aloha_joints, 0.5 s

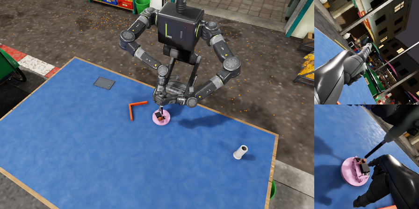R joints 96 3 -110 89 46 -63 92, 522 107 81, 10 3 -99, 97 22 10, 69, tips 15 -10 123, 15 104 124, 6 44 74, -10 40 66, -21 39 59. L joints 89 44 -111 80 53 46 126, 582 90 276, -18 -96 20, -98 16 -11, 0, tips 66 -95 79, 21 -45 85, 5 -37 77, -11 -34 72, -29 -44 73. Torso joints 251. Base. Camera 1176 413 1065, -52 -27 -81, -45 89 -1
[1.560, 0.767, -1.932, 1.390, 0.924, 0.796, 2.203, 0.00, 0.066, -0.095, 0.079, 0.021, -0.045, 0.085, 0.005, -0.037, 0.077, -0.011, -0.034, 0.072, -0.029, -0.044, 0.073, 1.675, 0.049, -1.926, 1.550, 0.795, -1.100, 1.608, 0.72, 0.015, -0.010, 0.123, 0.015, 0.104, 0.124, 0.006, 0.044, 0.074, -0.010, 0.040, 0.066, -0.021, 0.039, 0.059, 0.251, 0.000, 0.000, 0.000]

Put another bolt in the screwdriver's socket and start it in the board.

[1.530, 0.735, -1.951, 1.343, 0.936, 0.833, 2.177, 0.00, 0.064, -0.096, 0.080, 0.021, -0.045, 0.080, 0.005, -0.038, 0.072, -0.012, -0.035, 0.068, -0.029, -0.044, 0.072, 1.677, 0.042, -1.954, 1.541, 0.788, -1.079, 1.628, 0.72, 0.015, -0.010, 0.124, 0.015, 0.104, 0.124, 0.006, 0.043, 0.074, -0.010, 0.040, 0.066, -0.021, 0.039, 0.059, 0.249, 0.000, 0.000, 0.000]
